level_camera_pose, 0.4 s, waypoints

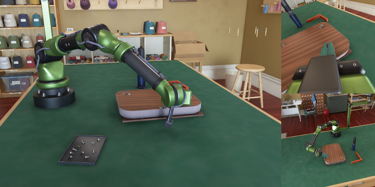R 139 313 883, 24 36 90, 97 0 -26, 5. Camera 375, 0 32 95, 100 1 0
R535578471524536590597500474005

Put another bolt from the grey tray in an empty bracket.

R536570477525555580595500470005
